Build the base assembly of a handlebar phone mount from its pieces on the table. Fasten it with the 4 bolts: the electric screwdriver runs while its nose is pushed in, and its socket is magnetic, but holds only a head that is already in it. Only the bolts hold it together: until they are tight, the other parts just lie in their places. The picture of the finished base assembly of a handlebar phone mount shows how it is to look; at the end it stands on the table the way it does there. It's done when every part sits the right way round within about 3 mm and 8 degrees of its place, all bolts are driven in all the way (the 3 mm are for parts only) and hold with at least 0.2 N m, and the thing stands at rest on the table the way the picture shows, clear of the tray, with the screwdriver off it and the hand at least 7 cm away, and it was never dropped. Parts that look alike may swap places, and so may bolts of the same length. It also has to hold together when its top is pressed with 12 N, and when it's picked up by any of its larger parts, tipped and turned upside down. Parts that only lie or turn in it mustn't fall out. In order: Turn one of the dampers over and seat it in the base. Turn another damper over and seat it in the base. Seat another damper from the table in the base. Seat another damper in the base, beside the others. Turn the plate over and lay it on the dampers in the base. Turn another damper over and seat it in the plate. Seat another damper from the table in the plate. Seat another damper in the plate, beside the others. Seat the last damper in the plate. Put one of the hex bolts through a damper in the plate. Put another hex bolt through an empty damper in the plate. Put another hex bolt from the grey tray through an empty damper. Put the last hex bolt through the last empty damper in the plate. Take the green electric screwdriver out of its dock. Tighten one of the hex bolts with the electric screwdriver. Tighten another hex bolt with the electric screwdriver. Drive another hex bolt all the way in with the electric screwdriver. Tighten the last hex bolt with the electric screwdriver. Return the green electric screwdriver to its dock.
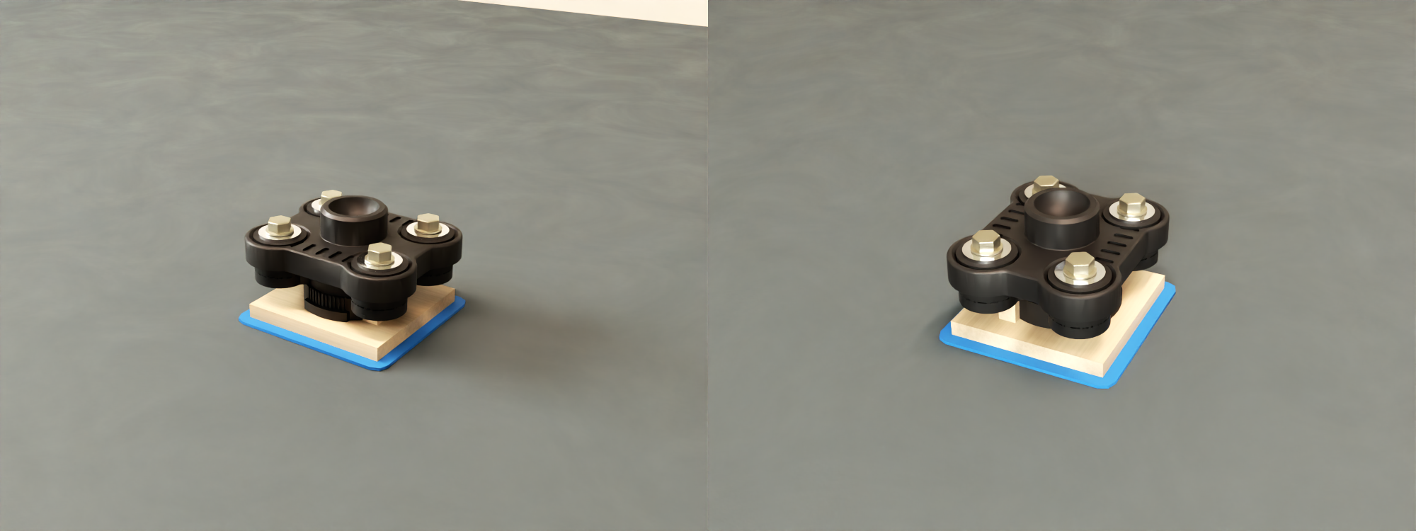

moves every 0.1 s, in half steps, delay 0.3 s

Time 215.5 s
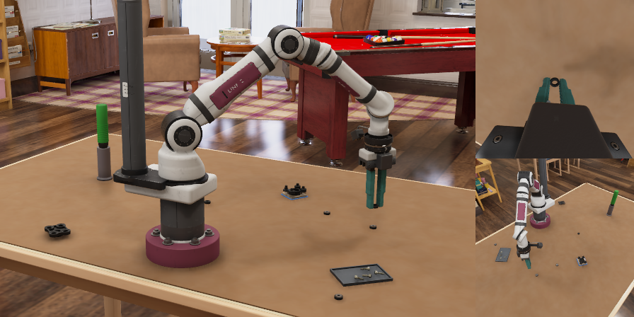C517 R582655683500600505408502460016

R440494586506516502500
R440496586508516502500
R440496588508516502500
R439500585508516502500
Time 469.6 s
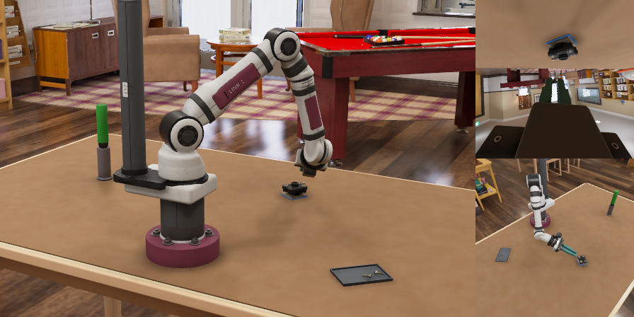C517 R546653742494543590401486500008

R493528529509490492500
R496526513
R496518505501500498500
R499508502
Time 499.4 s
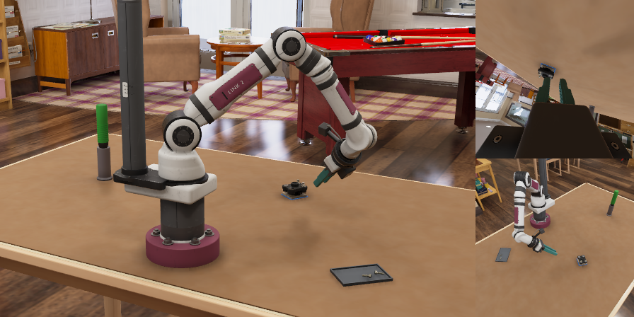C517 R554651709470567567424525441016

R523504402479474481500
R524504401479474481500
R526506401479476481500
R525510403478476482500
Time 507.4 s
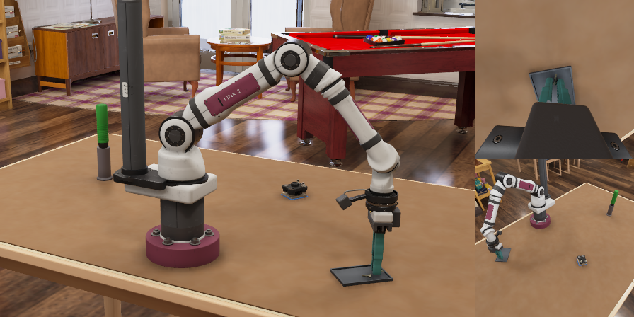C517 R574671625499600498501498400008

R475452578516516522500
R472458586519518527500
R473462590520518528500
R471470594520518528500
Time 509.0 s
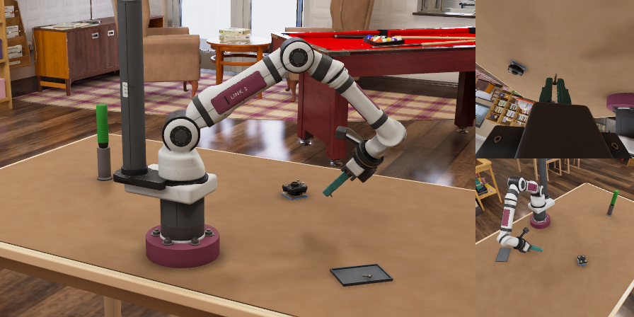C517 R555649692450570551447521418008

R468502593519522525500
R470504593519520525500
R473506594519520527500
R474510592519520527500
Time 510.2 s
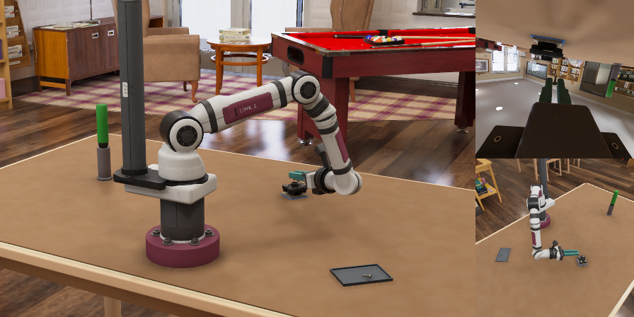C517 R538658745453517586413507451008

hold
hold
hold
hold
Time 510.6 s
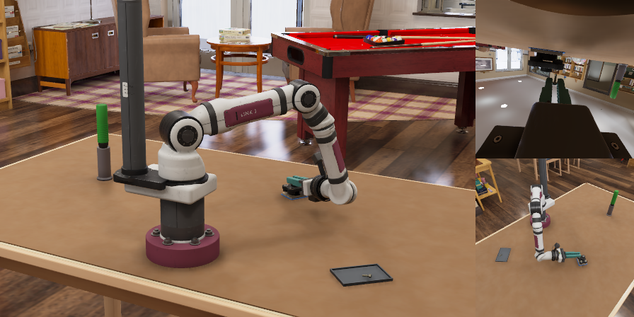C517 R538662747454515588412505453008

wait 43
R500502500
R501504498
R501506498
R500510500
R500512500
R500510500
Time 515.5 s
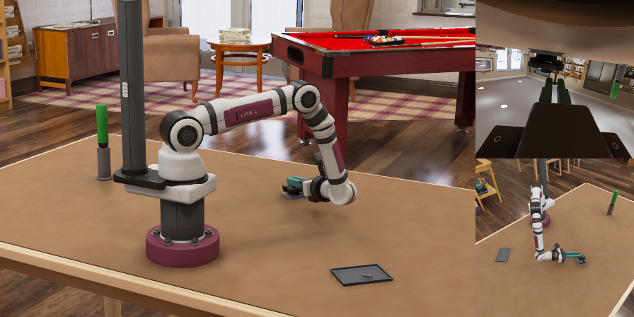C517 R538662747454515588412505453008

R500508500
hold
R500500500
hold
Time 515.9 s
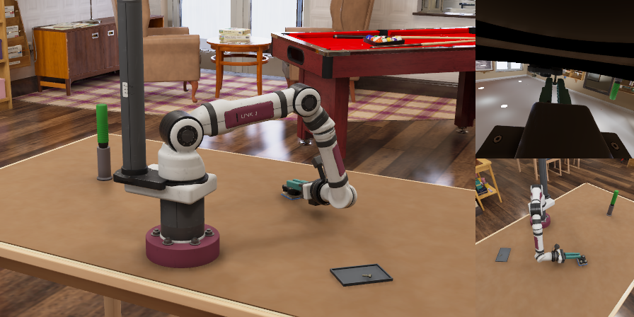C517 R538664747454515588412505453008

R499500502
hold
R499502502
R500502500
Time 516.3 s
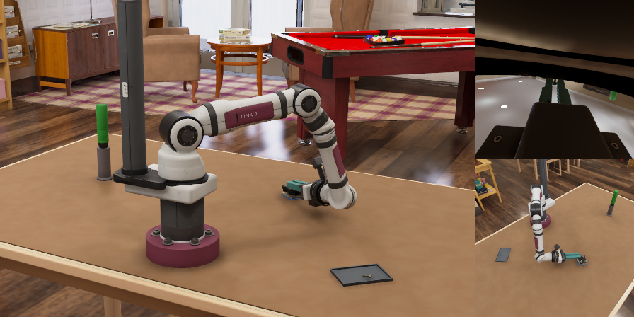C517 R538665747455515588412505453008

R501502498
R501502498
R500502500
R500504500
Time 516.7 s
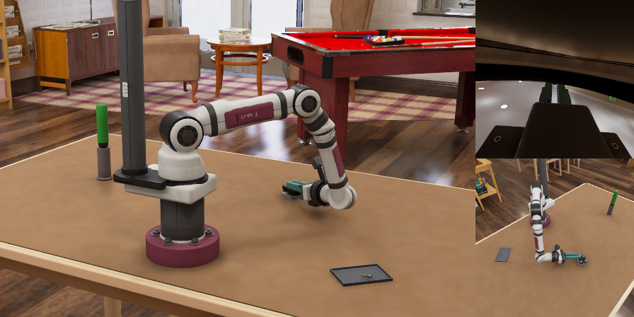C517 R538665747454515588412505453008

R500504500
hold
R500502500
hold
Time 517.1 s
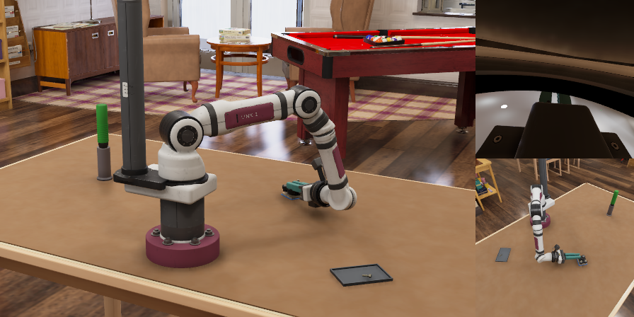C517 R538666747454515588412505453008

hold
hold
hold
hold
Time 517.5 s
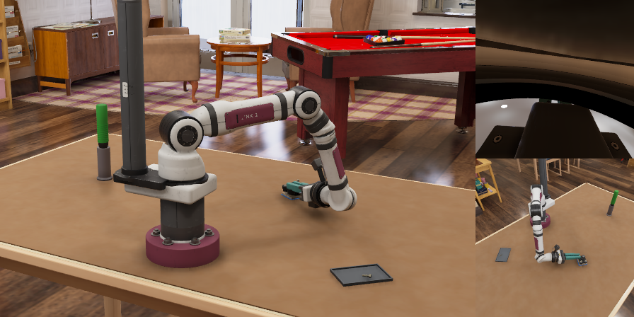C517 R538666747454515588412505453008

hold
hold
hold
hold
R500500500500500500514
R500500500500500500505
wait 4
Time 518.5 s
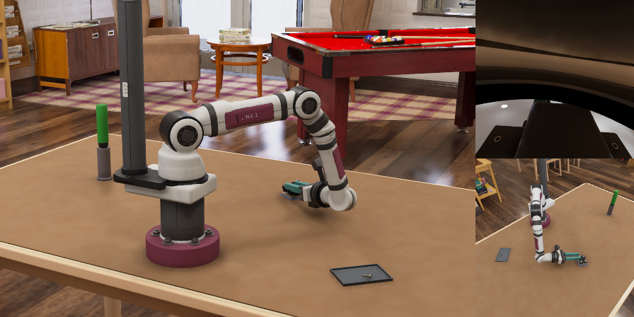C517 R538666747454515588412505453022

hold
hold
hold
hold
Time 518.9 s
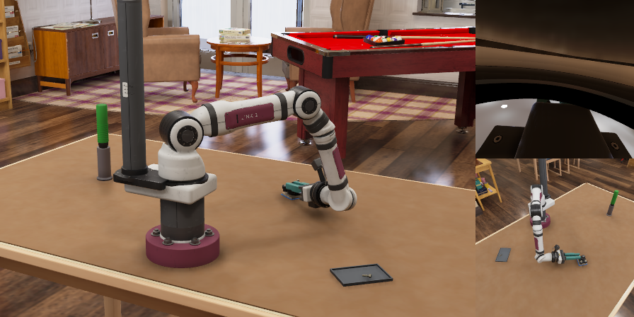C517 R538666747454515588412505453013

hold
hold
hold
hold
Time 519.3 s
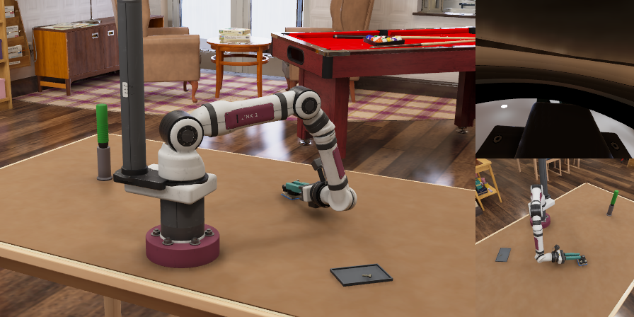C517 R538666747454515588412505453013

hold
hold
hold
hold
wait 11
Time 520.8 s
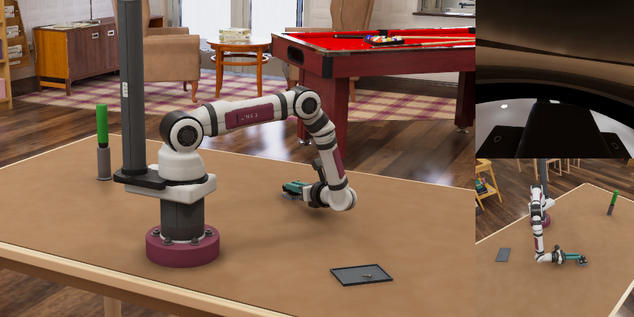C517 R538666747454515588412505453013

hold
hold
hold
hold
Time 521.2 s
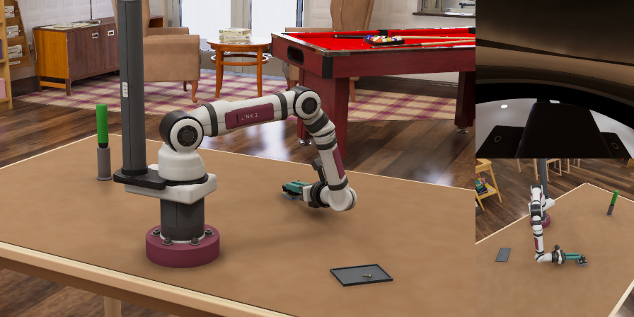C517 R538666747454515588412505453013

hold
hold
hold
hold
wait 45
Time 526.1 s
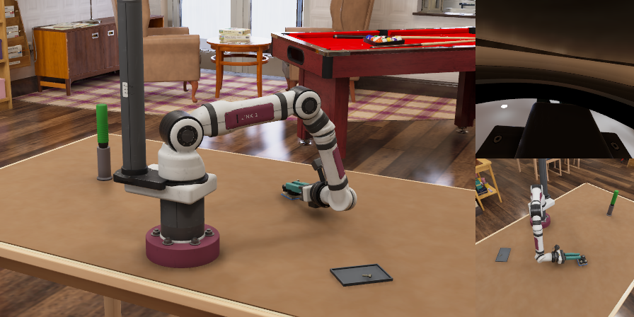C517 R538666747454515588412505453013

hold
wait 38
R501494498501500498500
R499480496501500496500
R501468490501498492500
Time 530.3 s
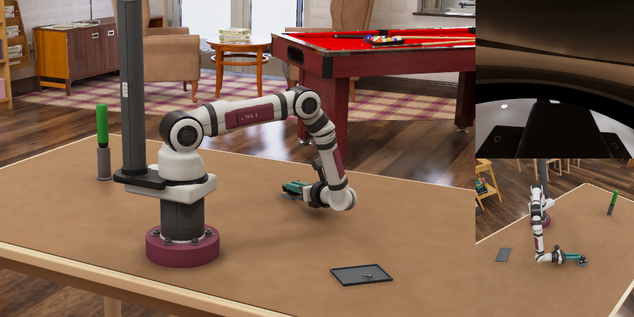C517 R538666747454515588412505453013

R507466477502492482500
R513470466503488472503
R513476460502488467500
R510482457502486467500
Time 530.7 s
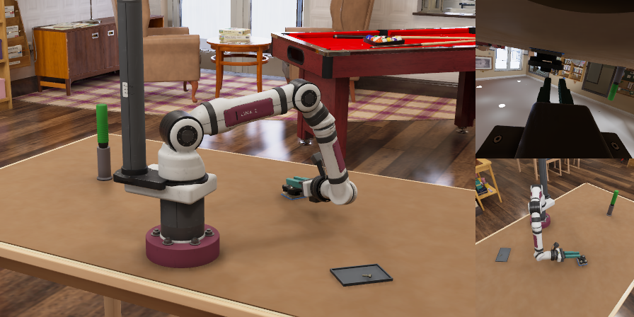C517 R538661745454517587413510452013

R510488457505484466500
R512490458505484466500
R512492456505484466500
R512494456502484467500
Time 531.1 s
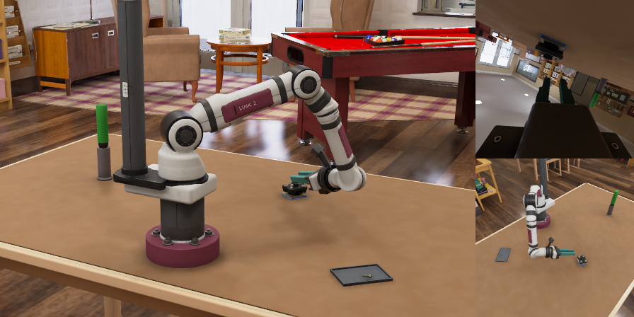C517 R541656737452526584422531445016

R512494458502482467500
R512494458504482468500
R512496458504480468500
R512496456502480467500
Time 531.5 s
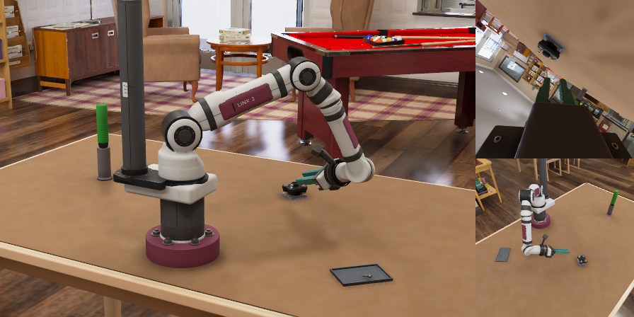C517 R543653728451536579439551439016

R512496456502480467500
R512496456504480468500
R510496457504480470500
R510496457503478472500
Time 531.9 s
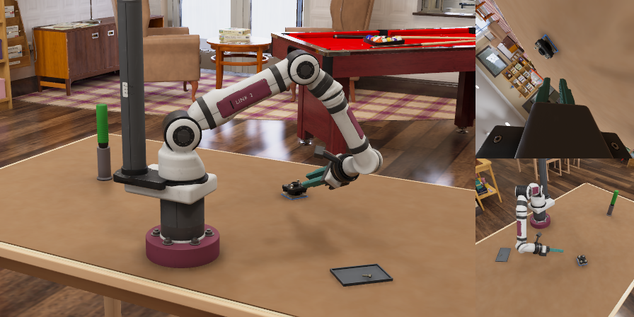C517 R546651717450547573466566433016

R510500457501478471500
R510500457502478469500
R510500457504476470500
R512500458503476472500
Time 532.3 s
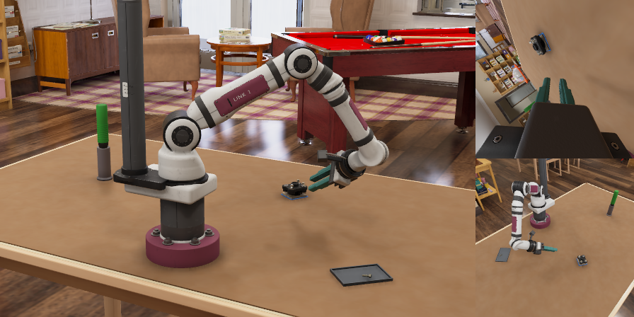C517 R547650709451555567489573432016

R512500458500476473500
R512500458500476473500
R512502458502474473500
R512502458502474473500
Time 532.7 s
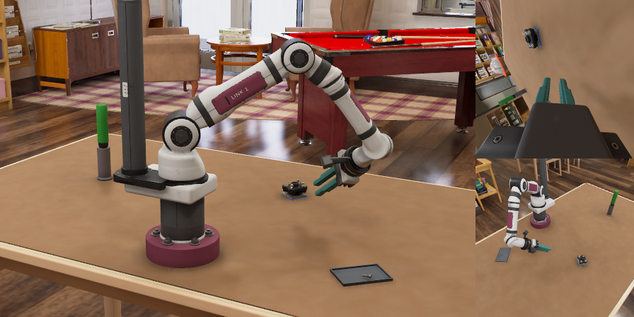C517 R549650700454564561517574435016

R512502458500474473500
R512502456500474473500
R510502455500472475500
R510502457499472477500
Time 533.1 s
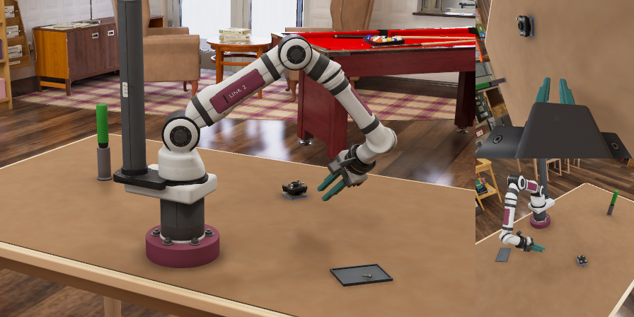C517 R551650689457574553546568443016

R512502458499472477500
R510502457499472477500
R510502457499470477500
R510504457499470477500
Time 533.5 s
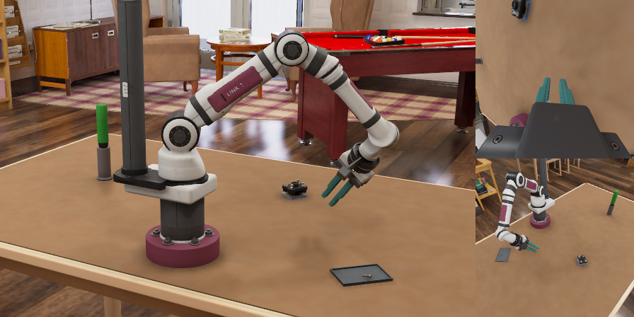C517 R553650681461580546566559453016

R510504455497470478500
R512504456497470478500
R514504458499470479500
R514504458498470480500
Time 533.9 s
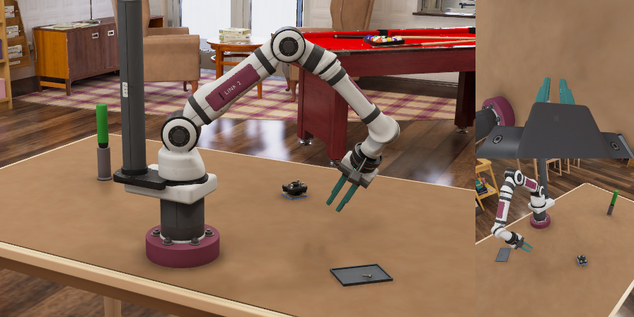C517 R555651670467587537586544472016

R512506456495468482500
R512506456495468482500
R512506456495468482500
R512506456495468482500
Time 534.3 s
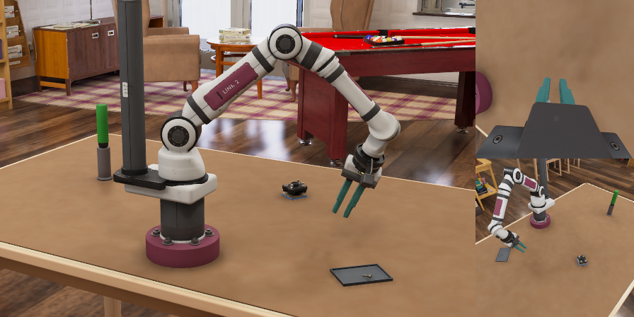C517 R557652660473592529595530493016

R512506456495468482500
R512506456493466483500
R512508456492466485500
R512508458494468485500
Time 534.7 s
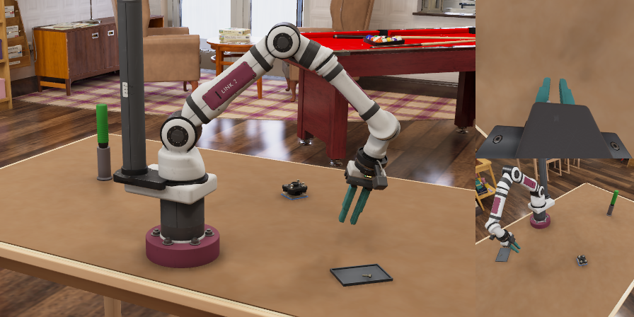C517 R559654652479595522597518513016

R512510458494466485500
R512510458492466485500
R510510457492466487500
R510510455491466489500
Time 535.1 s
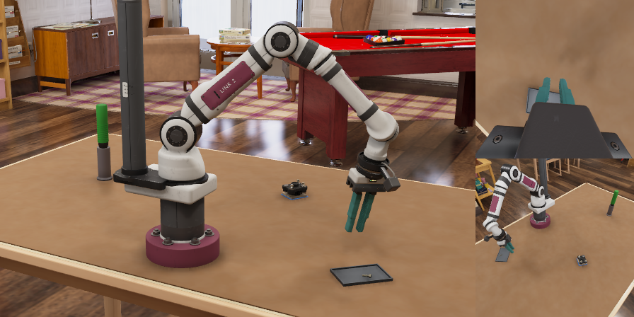C517 R562656640487598513591507540016

R513512454491466489500
R512514456489466488500
R512516458489466488500
R509518459490468491500
